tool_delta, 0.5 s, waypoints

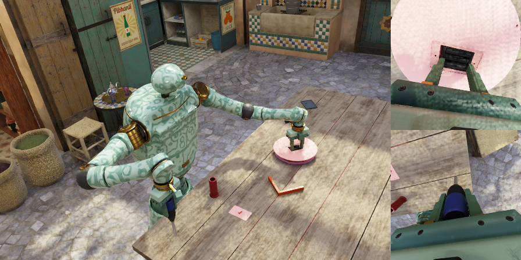R -196 891 868, 0 100 0, -63 0 -78, 37. L 439 1126 1492, 0 100 0, 97 0 24, 48. Base. Camera 1173, -6 54 84, 99 11 0

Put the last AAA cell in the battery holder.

R500500499501500500483 L501500500500500500498 B500500500
